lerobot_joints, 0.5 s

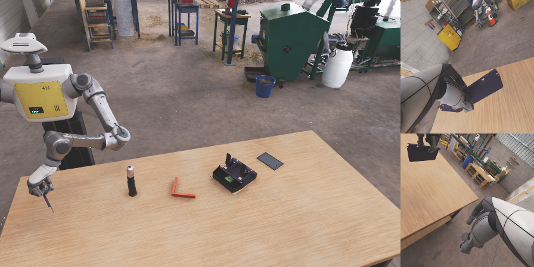R joints 59 84 -63 122 68 -48 35, 620 -320 1019, 1 0 -100, 90 44 1, 13, tips 16 30 122, 18 71 123, 7 47 80, -11 43 71. L joints 52 32 -33 104 58 -81 0, 688 69 1013, 10 2 -99, -52 85 -4, 0, tips 19 -44 122, 20 -56 123, 7 -48 68, -11 -46 60. Torso joints 732. Base. Camera 1572 480 1892, -78 23 -58, 26 97 4
{"right_j1.pos": 59.1, "right_j2.pos": 84.0, "right_j3.pos": -63.5, "right_j4.pos": 122.4, "right_j5.pos": 68.4, "right_j6.pos": -48.1, "right_j7.pos": 35.3, "right_grip.pos": 12, "right_thumb_x.pos": 16.3, "right_thumb_y.pos": 30.4, "right_thumb_z.pos": 122.3, "right_index_x.pos": 18.0, "right_index_y.pos": 71.4, "right_index_z.pos": 123.2, "right_middle_x.pos": 6.7, "right_middle_y.pos": 47.4, "right_middle_z.pos": 79.9, "right_ring_x.pos": -10.9, "right_ring_y.pos": 43.3, "right_ring_z.pos": 71.5, "left_j1.pos": 52.5, "left_j2.pos": 32.1, "left_j3.pos": -32.9, "left_j4.pos": 104.2, "left_j5.pos": 58.2, "left_j6.pos": -81.4, "left_j7.pos": -0.3, "left_grip.pos": 0, "left_thumb_x.pos": 18.7, "left_thumb_y.pos": -44.3, "left_thumb_z.pos": 121.8, "left_index_x.pos": 19.7, "left_index_y.pos": -56.5, "left_index_z.pos": 122.5, "left_middle_x.pos": 7.3, "left_middle_y.pos": -48.3, "left_middle_z.pos": 68.0, "left_ring_x.pos": -10.7, "left_ring_y.pos": -46.2, "left_ring_z.pos": 60.2, "t1.pos": 731.7, "forward.pos": 0.0, "left.pos": 0.0, "turn_left.pos": 0.0}

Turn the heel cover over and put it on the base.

{"right_j1.pos": 59.1, "right_j2.pos": 84.0, "right_j3.pos": -63.5, "right_j4.pos": 122.4, "right_j5.pos": 68.4, "right_j6.pos": -48.1, "right_j7.pos": 35.3, "right_grip.pos": 12, "right_thumb_x.pos": 16.1, "right_thumb_y.pos": 30.3, "right_thumb_z.pos": 122.2, "right_index_x.pos": 17.9, "right_index_y.pos": 71.1, "right_index_z.pos": 123.1, "right_middle_x.pos": 6.7, "right_middle_y.pos": 47.5, "right_middle_z.pos": 80.1, "right_ring_x.pos": -10.9, "right_ring_y.pos": 43.5, "right_ring_z.pos": 71.0, "left_j1.pos": 54.9, "left_j2.pos": 32.6, "left_j3.pos": -31.8, "left_j4.pos": 104.5, "left_j5.pos": 60.3, "left_j6.pos": -83.5, "left_j7.pos": 0.9, "left_grip.pos": 0, "left_thumb_x.pos": 19.7, "left_thumb_y.pos": -53.3, "left_thumb_z.pos": 117.8, "left_index_x.pos": 21.1, "left_index_y.pos": -47.7, "left_index_z.pos": 118.0, "left_middle_x.pos": 7.2, "left_middle_y.pos": -48.3, "left_middle_z.pos": 67.9, "left_ring_x.pos": -10.6, "left_ring_y.pos": -46.2, "left_ring_z.pos": 60.2, "t1.pos": 731.7, "forward.pos": 0.0, "left.pos": 0.0, "turn_left.pos": 0.0}
